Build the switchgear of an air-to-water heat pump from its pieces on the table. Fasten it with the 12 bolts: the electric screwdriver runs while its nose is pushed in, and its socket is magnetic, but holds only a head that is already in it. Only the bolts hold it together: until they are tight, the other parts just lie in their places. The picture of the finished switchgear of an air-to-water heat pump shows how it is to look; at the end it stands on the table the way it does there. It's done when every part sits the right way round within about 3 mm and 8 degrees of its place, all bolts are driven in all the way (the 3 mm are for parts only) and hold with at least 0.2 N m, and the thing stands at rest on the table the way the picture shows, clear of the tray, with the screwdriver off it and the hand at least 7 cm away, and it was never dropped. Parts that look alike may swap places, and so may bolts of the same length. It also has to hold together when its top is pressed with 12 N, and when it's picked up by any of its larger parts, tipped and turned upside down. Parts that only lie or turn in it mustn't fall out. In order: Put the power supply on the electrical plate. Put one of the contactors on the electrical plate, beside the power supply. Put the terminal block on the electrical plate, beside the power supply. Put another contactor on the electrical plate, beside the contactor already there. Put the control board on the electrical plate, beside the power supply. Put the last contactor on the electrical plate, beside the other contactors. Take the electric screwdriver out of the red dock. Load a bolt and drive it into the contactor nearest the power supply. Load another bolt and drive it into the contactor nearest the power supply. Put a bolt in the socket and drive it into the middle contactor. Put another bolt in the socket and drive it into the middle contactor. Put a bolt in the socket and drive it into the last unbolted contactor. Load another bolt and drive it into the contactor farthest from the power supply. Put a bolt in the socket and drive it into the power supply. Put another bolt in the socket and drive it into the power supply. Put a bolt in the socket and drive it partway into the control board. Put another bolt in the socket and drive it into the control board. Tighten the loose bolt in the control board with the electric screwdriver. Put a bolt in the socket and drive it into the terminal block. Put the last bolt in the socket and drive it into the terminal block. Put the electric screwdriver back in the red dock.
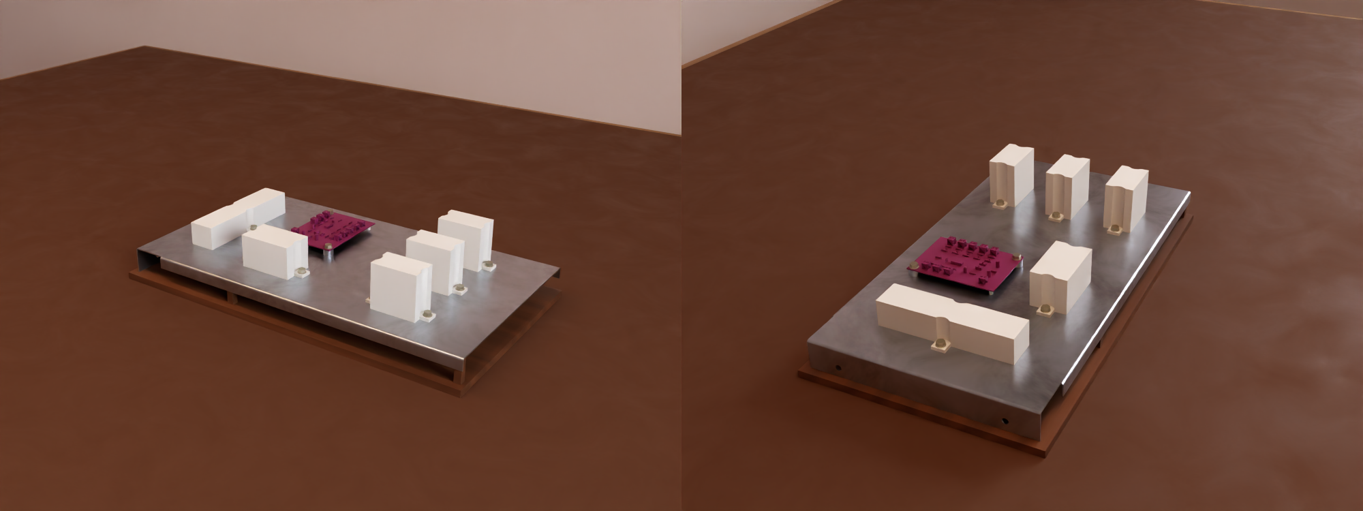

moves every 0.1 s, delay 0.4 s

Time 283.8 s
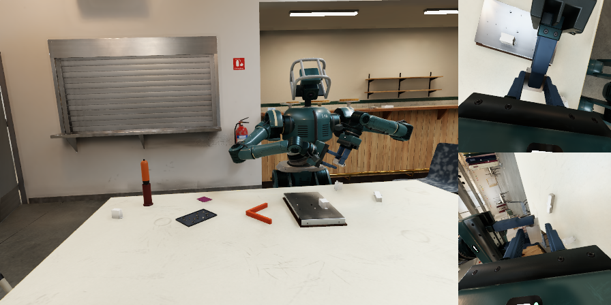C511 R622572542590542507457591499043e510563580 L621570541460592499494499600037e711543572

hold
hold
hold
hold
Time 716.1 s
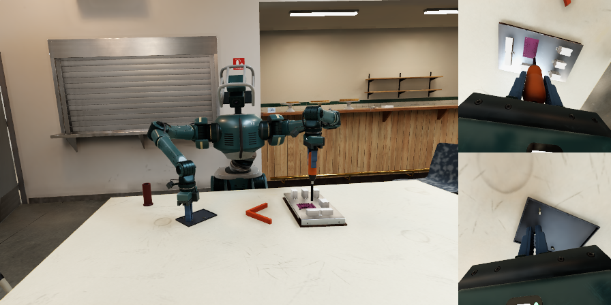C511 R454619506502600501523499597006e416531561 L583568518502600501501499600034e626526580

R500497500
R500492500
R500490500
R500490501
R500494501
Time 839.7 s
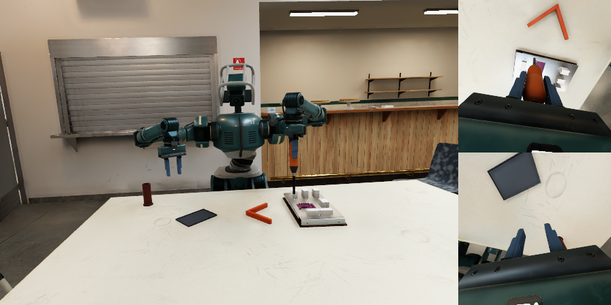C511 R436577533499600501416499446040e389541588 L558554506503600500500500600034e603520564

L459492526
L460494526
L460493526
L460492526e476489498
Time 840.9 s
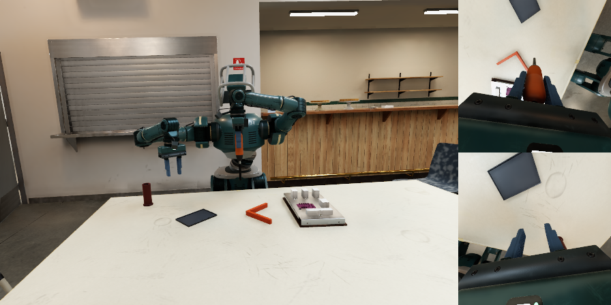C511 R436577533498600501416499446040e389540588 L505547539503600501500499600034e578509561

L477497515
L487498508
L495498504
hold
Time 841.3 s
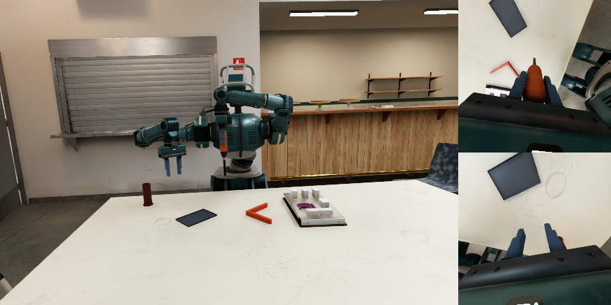C511 R436577533498600501416499446040e389540588 L489544549503600501500499600034e563506563

hold
hold
hold
B500498500
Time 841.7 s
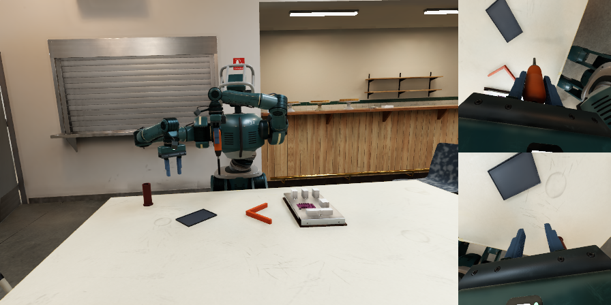C511 R436577533498600501416499446040e389540588 L484544552503600501500499600034e557505564

B499495500
B499492500
B499488500
B498484500
B498481500
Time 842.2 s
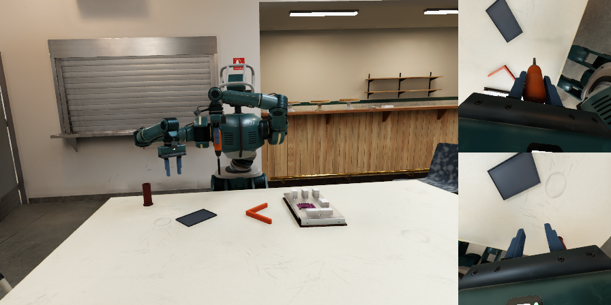C511 R436577533498600501416499446040e389540588 L484544552503600501500499600034e557505564

B497478500
B497474500
B497471500
L499499500 B497469500
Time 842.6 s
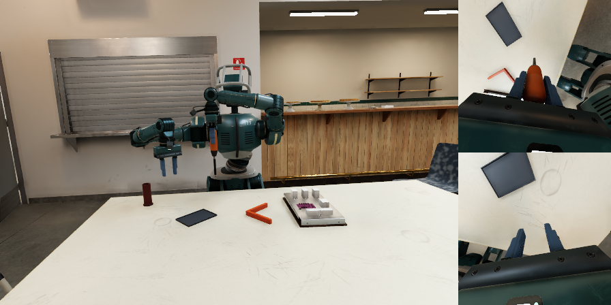C511 R430577533498600501416499446040e384540589 L478544553503600501500499600034e552505564

B496467500
B496466500
B496464500
B496462499
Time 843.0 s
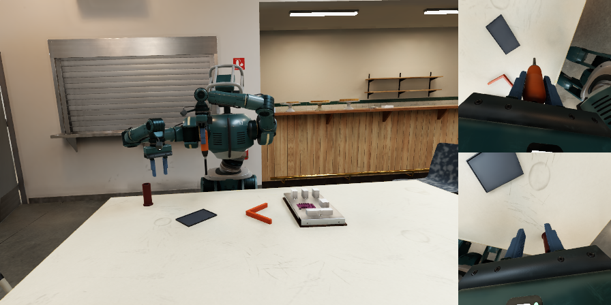C511 R419577534498600501416499446040e373540589 L467544553503600501500499600034e542505565

B495461499
B495460500
B495460500
B496460500
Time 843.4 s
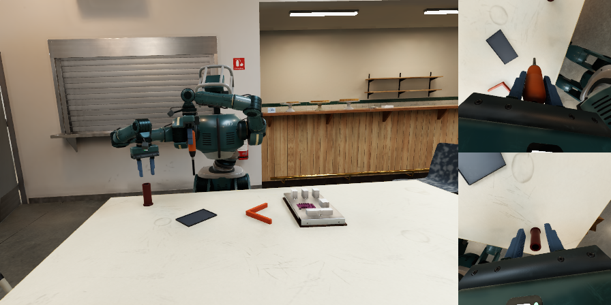C511 R404577535498600501416499446040e359540590 L452544554503600501500499600034e527505566

B496461500
B496462500
B495463500
B496465500
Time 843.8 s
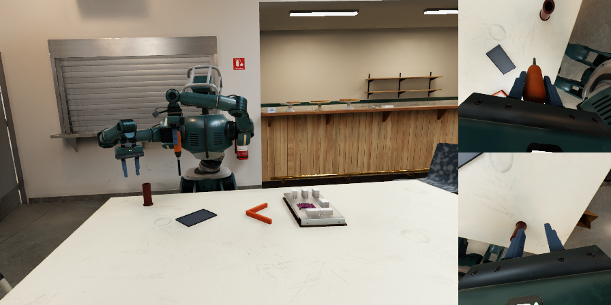C511 R387577536498600501416499446040e341540592 L434544556503600501501499600034e510505567

B496466500
B496468500
B496470500
B497473500
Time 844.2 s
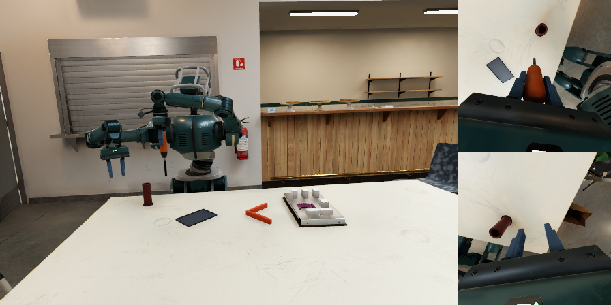C511 R370577538499600501416499446040e325540593 L418544557503600501501499600034e494505568

B498476500
B498479500
B498482500
B498486499
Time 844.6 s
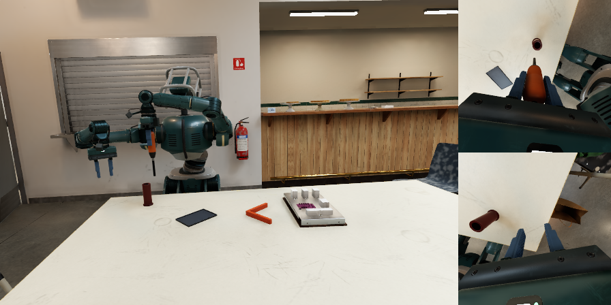C511 R357577539499600501416499446040e311540594 L405544558503600501501499600034e480505569

B499489500
B499493500
hold
hold
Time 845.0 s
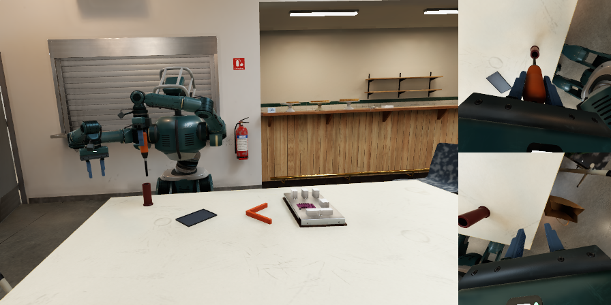C511 R348577539499600501416499446040e302540594 L396544558503600501501499600034e471505570

hold
hold
hold
hold
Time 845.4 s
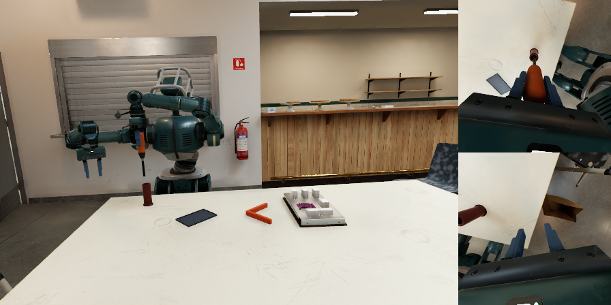C511 R346577539499600501416499446040e299540595 L394544558503600501501499600034e467505570

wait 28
L500501500
L502510499
L503520498
L503530498
L502535499
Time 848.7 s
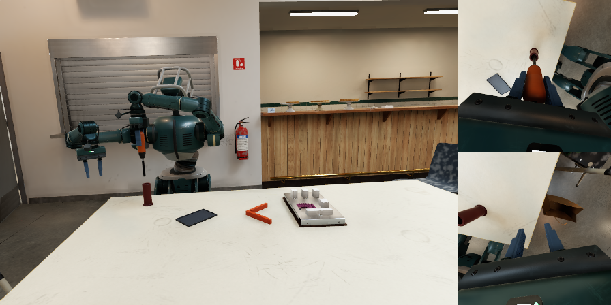C511 R346577539498600501416499446040e299540595 L394544558503600501501499600034e467505570

L501537500
L501537500
L500537500
L500534500
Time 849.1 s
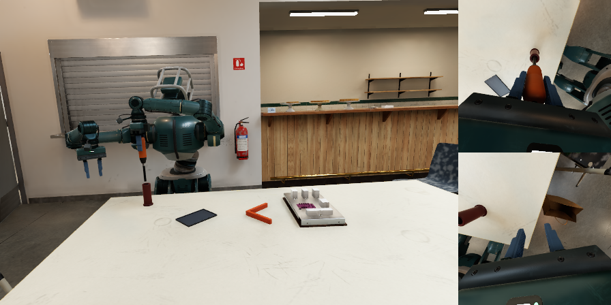C511 R346577539498600501416499446040e299540595 L395552558503600501501499600034e469509568

L500526501
L501518501
L500512500
L500508500
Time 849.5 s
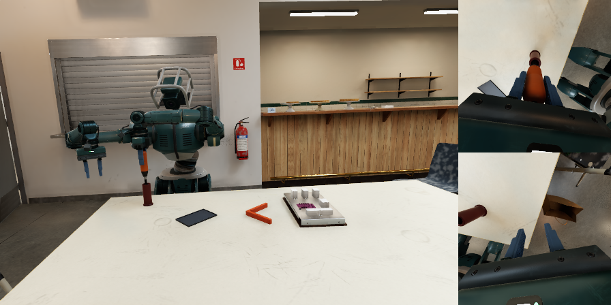C511 R346577539498600501416499446040e299540595 L395568557503600501501499600034e470516565

L499504499
hold
L499501499
hold
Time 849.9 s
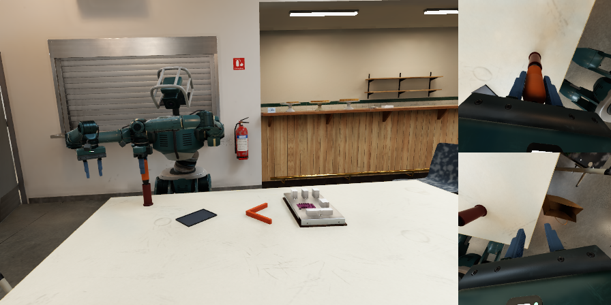C511 R346577539498600501416499446040e299540595 L395577558503600501501499600034e470521563

hold
hold
L499502499499500501522
hold
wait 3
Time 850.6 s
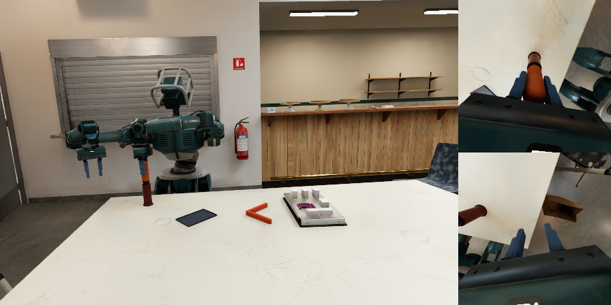C511 R346577539498600501416499446040e299540595 L395578558503600501501499600034e470521563

hold
L500498499
L500491499
L500482499
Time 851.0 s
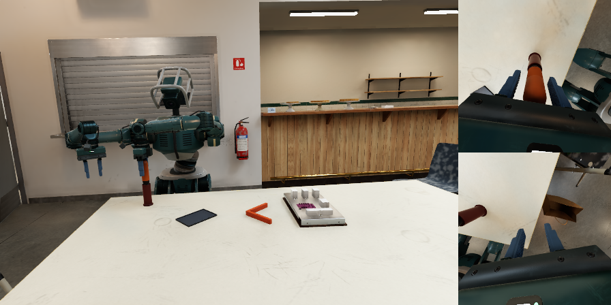C511 R346577539498600501416499446040e299540595 L395579558503600501501499600056e470521563

L500472500
L501465501
L501462500
L500464499
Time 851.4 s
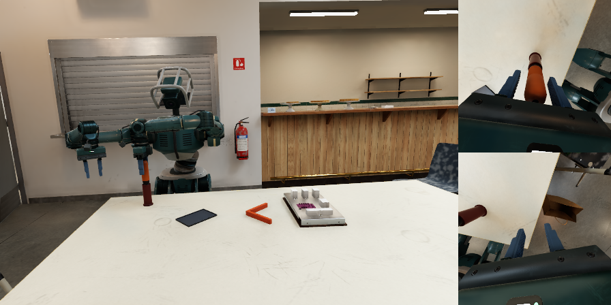C511 R346577539498600501416499446040e299540595 L395576557503600500501500600056e471521563

L499472500
L500482501
L500491500
hold
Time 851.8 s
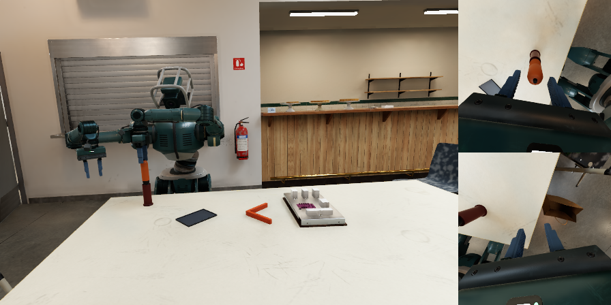C511 R346577539498600501416499446040e299540595 L395561557502600500501500600056e471514565

hold
hold
L500500500
hold
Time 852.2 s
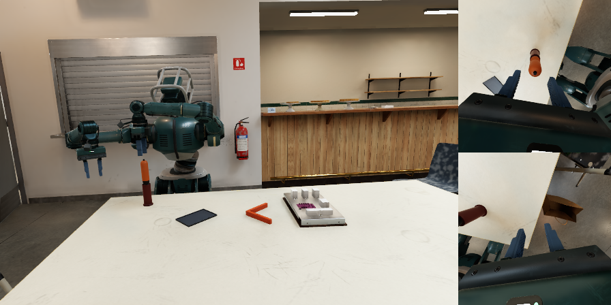C511 R346577539498600501416499446040e299540595 L395555558502600500501500600056e470510567

hold
hold
hold
hold
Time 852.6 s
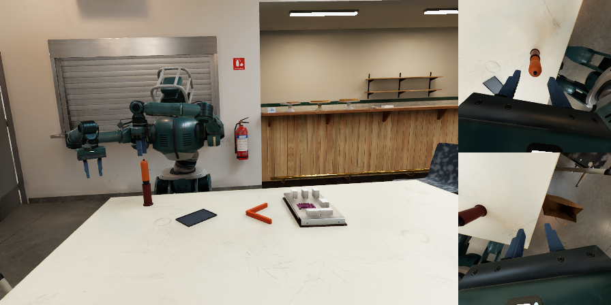C511 R346577539498600501416499446040e299540595 L395555557503600500501500600056e470510567

hold
hold
hold
hold
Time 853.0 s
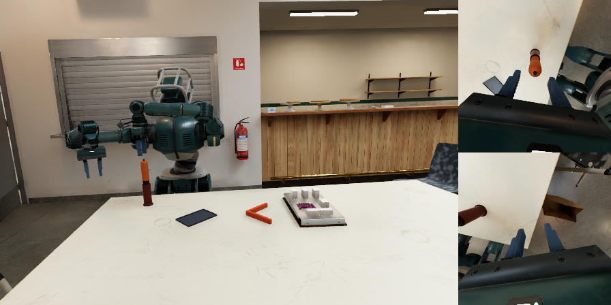C511 R346577539498600501416499446040e299540595 L395555557503600500501500600056e470510567

done
